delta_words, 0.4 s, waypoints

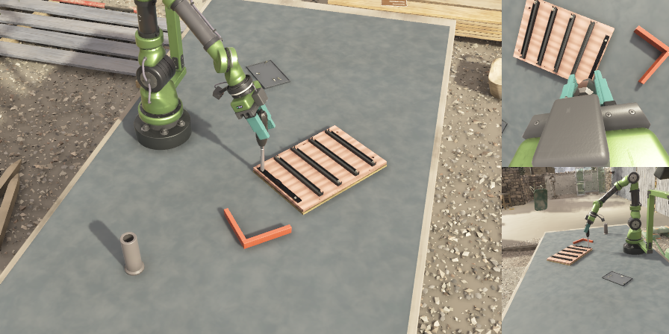R 22 1033 1320, 46 88 -16, -36 2 -93, 34. Camera 1203, -1 66 75, 100 2 0

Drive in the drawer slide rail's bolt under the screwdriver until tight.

R away 2 tipleft 1 close 34
